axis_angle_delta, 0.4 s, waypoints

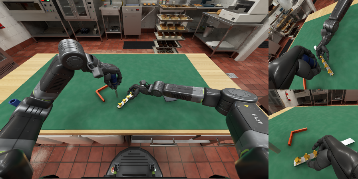R 486 36 76, -25 68 -70, 96 28 -7, 23, tips 15 20 125, 15 73 125, 6 43 74, -10 40 66, -21 39 59. L 429 101 252, -1 -2 -100, -71 71 -1, 22, tips 23 -26 124, 23 -64 125, 5 -64 124, -10 -43 56, -22 -42 50. Base. Head 0 46. Camera 106 0 588, 65 0 -76, 0 -100 0

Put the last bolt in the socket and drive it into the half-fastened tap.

right position: 0.0 0.0 0.0; rotation: -0.39 -0.14 0.91 0.1; thumb: 0.0 -0.1 0.0; index: 0.0 0.0 0.1; middle: 0.0 0.0 -0.1; ring: 0.0 0.0 0.0; little: 0.0 0.0 0.0
left position: -0.1 0.2 -0.2; gripper: 0.7; thumb: -0.3 -3.3 -1.3; index: -0.1 1.5 -0.5; middle: 0.0 1.6 -0.8; ring: 0.0 0.0 0.0; little: 0.0 0.0 0.0
base: 0.0 0.0 0.0
